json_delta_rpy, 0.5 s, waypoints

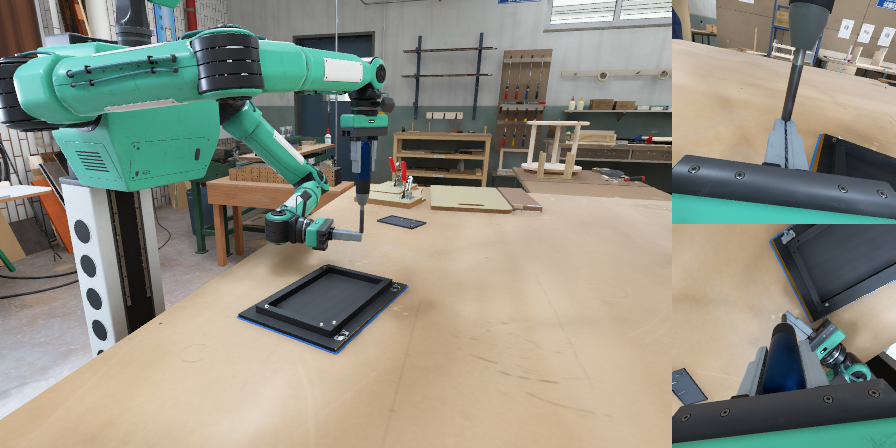R 545 203 258, 0 0 -100, -42 -91 0, 34. L 534 201 82, 96 26 -5, 26 -97 0, 1. Base. Camera 913 -687 391, -43 86 -28, 90 44 0

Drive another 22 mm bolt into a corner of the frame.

{"right": {"position": {"x": -0.3, "y": -0.3, "z": -0.5}, "rotation": {"roll": 0.1, "pitch": -0.1, "yaw": -0.6}, "grip": 0.00}, "left": {"position": {"x": 0.2, "y": -1.1, "z": 1.0}, "rotation": {"roll": -0.3, "pitch": 0.3, "yaw": 0.0}, "grip": 0.14}, "base": {"forward": 0.1, "left": -0.1, "turn_left": 0.0}}
